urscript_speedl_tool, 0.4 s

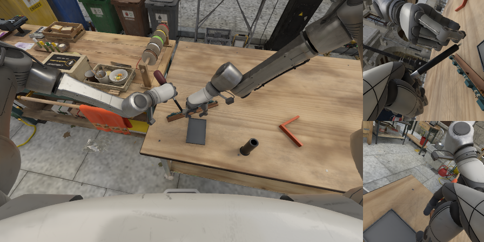R 64 569 375, 1 100 -10, -100 0 -9, 21, tips 15 25 122, 17 77 124, 6 47 79, -11 43 71. L -52 547 489, 6 76 65, -87 36 -33, 0, tips 23 -67 114, 22 -45 68, 5 -43 70, -11 -40 64. Base. Head 0 58. Camera 677, 0 85 52, 100 0 0

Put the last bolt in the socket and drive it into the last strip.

speedl(in_tool([-0.112, -0.004, 0.021, -0.17, 0.16, 1.26]), a=5) # right
rq_move(204) # right
set_thumb([0.000, 0.000, 0.000]) # right
set_index([0.000, 0.000, 0.000]) # right
set_middle([0.000, 0.000, 0.000]) # right
set_ring([0.000, 0.000, 0.000]) # right
speedl(in_tool([-0.113, 0.012, -0.088, -0.23, -1.10, 0.54]), a=5) # left
rq_move(255) # left
set_thumb([0.000, 0.000, 0.000]) # left
set_index([0.000, 0.000, 0.000]) # left
set_middle([0.000, 0.000, 0.000]) # left
set_ring([0.000, 0.000, 0.000]) # left
set_base([0.000, 0.000, 0.000])
set_head([0.00, 0.00])
